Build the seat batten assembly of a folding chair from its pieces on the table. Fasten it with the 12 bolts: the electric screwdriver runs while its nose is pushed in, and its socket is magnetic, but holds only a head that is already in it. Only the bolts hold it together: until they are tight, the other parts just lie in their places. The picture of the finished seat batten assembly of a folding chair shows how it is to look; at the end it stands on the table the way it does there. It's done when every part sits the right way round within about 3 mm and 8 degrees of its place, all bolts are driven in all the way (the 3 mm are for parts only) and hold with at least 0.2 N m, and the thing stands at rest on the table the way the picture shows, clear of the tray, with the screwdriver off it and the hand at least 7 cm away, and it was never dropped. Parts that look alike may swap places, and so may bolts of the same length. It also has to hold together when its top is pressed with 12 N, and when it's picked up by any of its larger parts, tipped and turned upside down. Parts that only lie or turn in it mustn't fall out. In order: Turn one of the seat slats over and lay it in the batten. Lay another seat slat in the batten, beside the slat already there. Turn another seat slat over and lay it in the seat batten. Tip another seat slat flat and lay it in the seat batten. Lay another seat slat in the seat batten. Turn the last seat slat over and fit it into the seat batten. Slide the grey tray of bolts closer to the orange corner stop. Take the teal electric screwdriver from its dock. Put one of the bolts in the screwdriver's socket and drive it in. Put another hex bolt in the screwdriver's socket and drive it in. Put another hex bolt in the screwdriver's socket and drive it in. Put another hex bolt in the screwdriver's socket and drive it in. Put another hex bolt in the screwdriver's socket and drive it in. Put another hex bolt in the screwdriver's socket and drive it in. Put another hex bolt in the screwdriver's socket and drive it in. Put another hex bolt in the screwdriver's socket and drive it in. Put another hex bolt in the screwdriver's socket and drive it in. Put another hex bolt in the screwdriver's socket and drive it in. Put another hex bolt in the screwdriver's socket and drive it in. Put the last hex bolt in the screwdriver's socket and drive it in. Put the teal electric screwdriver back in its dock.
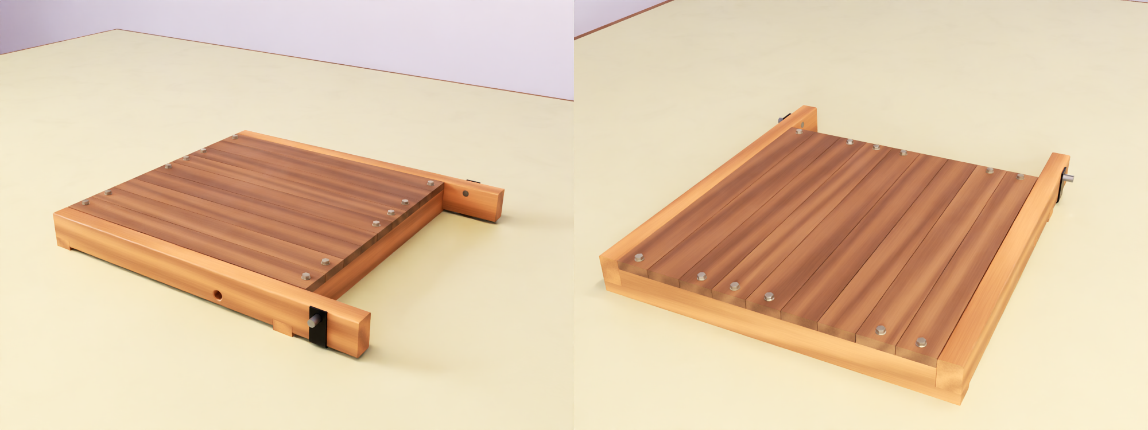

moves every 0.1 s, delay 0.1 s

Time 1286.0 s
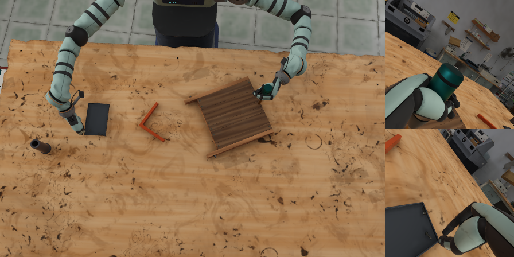C576 R384856340502600500537499407000t513531603i514545604m505537558e380822432 L565824370402517491490491599000t513454598i519462601m504470597e622835466

L501503501
hold
hold
L500504501
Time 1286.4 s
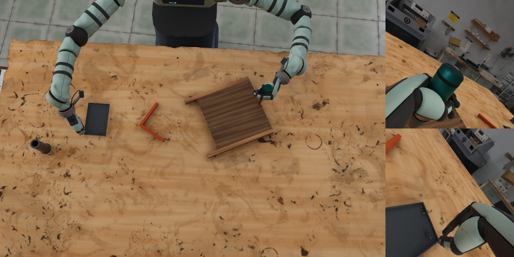C576 R384856340502600500537499407000t513531603i514545604m505537558e380822432 L565824370402517491490491599000t513454598i519462601m504470597e622835466

hold
Lt503490495
L501504500
hold
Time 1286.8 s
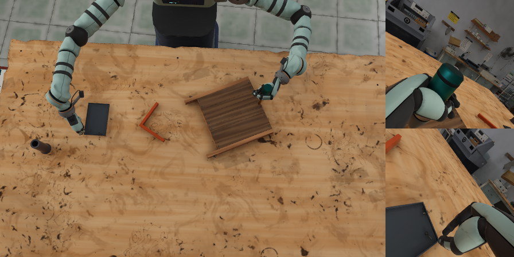C576 R384856340502600500537499407000t513531603i514545604m505537558e380822432 L565824370402517491490492599000t513454598i519462601m504470597e622835466

Li497510495
hold
Li497509495
hold
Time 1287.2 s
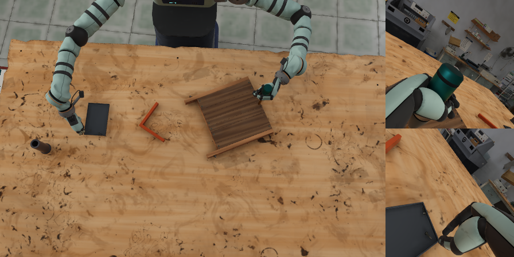C576 R384856340502600500537499407000t513531603i514545604m505537558e380822432 L565825370402517491490492599000t512454598i518461602m504470597e622835466

L501504501
Li497509495
hold
L501504500
